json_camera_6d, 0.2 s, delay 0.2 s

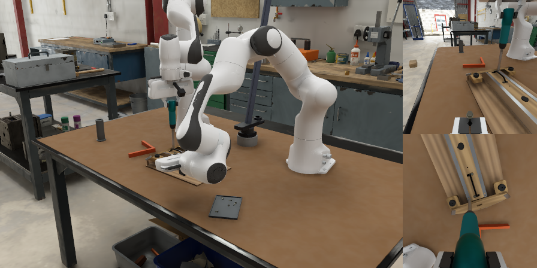R -126 -130 1693, 2 95 32, -86 18 -47, 35. L -93 83 1450, -50 -13 86, 86 -17 47, 2. Camera 686, -1 -95 -33
{"right": {"position": [-0.126, -0.130, 1.693], "rotation": [0.502, 0.273, -0.821, -0.865, 0.175, -0.471], "gripper": 0.035}, "left": {"position": [-0.093, 0.083, 1.450], "rotation": [-0.087, -0.976, -0.202, 0.863, -0.175, 0.473], "gripper": 0.002}}

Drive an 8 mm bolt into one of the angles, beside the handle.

{"right": {"position": [-0.126, -0.124, 1.696], "rotation": [0.502, 0.272, -0.821, -0.865, 0.174, -0.471], "gripper": 0.000}, "left": {"position": [-0.092, 0.083, 1.450], "rotation": [-0.087, -0.976, -0.202, 0.863, -0.175, 0.473], "gripper": 0.000}}
